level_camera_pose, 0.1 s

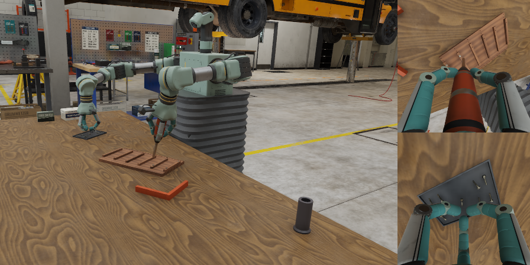R -557 477 1694, 0 100 0, -99 0 -16, 13, tips 0 -14 132, 12 7 132, -13 7 133. L -134 345 1202, -22 92 33, -85 -35 39, 26, tips 0 22 145, 18 -10 145, -18 -10 145. Base. Camera 502, 1 27 96, 100 -4 0
R361619674500600500401500484013t500500500i500500500m500500500 L467586550478592533415465539026t500500500i500500500m500500500 B500500500

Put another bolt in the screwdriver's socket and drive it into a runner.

R361621674500600500401500483013 L467586550478592533415466539011t499473484i465520471m539517468
